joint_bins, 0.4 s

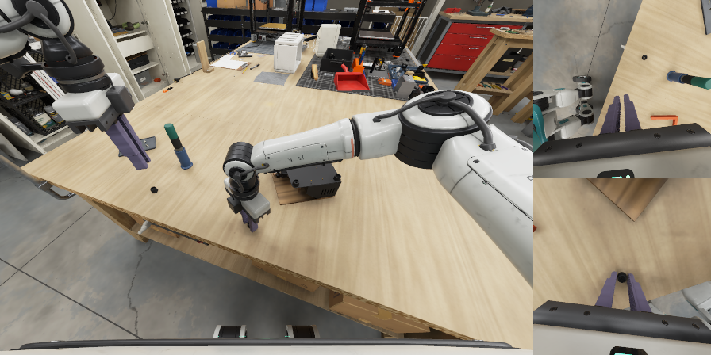R joints 92 1 -110 87 -87 70 134, 408 50 15, 1 0 -100, -76 -65 0, 26. L joints 105 55 -88 99 -79 103 146, 453 289 232, -1 0 -100, 98 18 -1, 10. Torso joints 306. Base. Head 0 48. Camera 149 0 513, 67 0 -74, 0 -100 0

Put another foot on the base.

130 128 129 129 129 129 128 0 128 128 128 128 128 128 128 19 128 128 128 128 128 128
